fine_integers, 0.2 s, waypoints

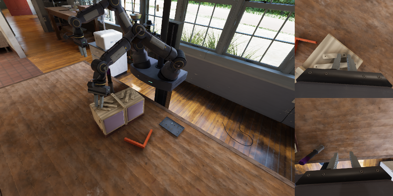R 452 -400 291, 0 0 -100, 0 -100 0, 36. L 650 52 182, 34 14 -93, 42 -91 1, 20. Base. Camera 900 605 725, -59 -47 -65, -65 76 5
45247,-40031,29090,-31374,-44,35,3599,65002,5221,18240,-29496,-6440,-5614,1985,0,0,0

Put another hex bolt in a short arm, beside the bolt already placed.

45248,-40023,29099,-31382,-43,34,3599,64915,5282,18752,-29460,-6504,-5667,2018,1,-21,-1
